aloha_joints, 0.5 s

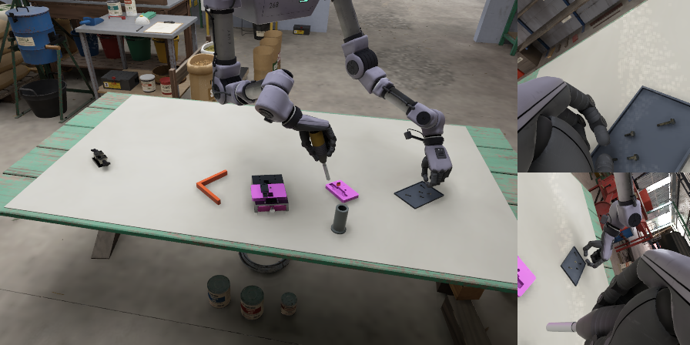R joints -4 -1 122 43 -84 -83, 439 -140 239, 46 11 -88, 9 98 17, 18, tips 15 29 125, 22 63 126, 5 61 125, -12 55 122, -30 57 109. L joints 24 5 52 30 -46 -43, 573 267 42, 0 0 -100, -89 46 0, 1, tips 16 -35 108, 22 -58 110, 5 -44 74, -11 -40 66, -27 -37 59. Torso joints 605. Base. Camera 1092 -830 827, -67 47 -58, 57 82 1
[0.412, 0.087, 0.916, 0.517, -0.804, -0.752, 0.01, 0.016, -0.035, 0.108, 0.022, -0.058, 0.110, 0.005, -0.044, 0.074, -0.011, -0.040, 0.066, -0.027, -0.037, 0.059, -0.074, -0.010, 2.122, 0.744, -1.467, -1.451, 0.19, 0.015, 0.029, 0.125, 0.022, 0.063, 0.126, 0.005, 0.061, 0.125, -0.012, 0.055, 0.122, -0.030, 0.057, 0.109, 0.605, 0.000, 0.000, 0.000]

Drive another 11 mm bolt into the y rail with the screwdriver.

[0.402, 0.088, 0.957, 0.504, -0.830, -0.732, 0.01, 0.015, -0.035, 0.109, 0.022, -0.059, 0.110, 0.005, -0.044, 0.074, -0.011, -0.040, 0.066, -0.027, -0.037, 0.059, -0.073, -0.010, 2.124, 0.743, -1.470, -1.448, 0.04, 0.021, 0.068, 0.107, 0.020, 0.036, 0.114, 0.004, 0.051, 0.120, -0.012, 0.055, 0.122, -0.030, 0.057, 0.109, 0.605, 0.000, 0.000, 0.000]
